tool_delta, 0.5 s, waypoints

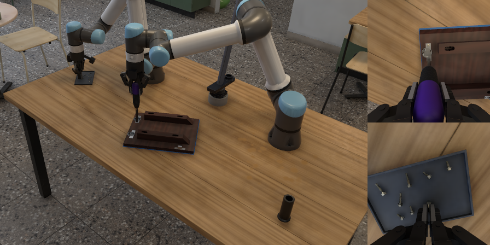R -532 1078 1909, 0 100 0, -16 0 -99, 2. L -178 912 1500, 0 100 -1, 98 0 -18, 31. Camera 1866, 2 59 81, 100 -4 0

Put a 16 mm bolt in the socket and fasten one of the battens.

R503504492500501500498 L500500495500500500490
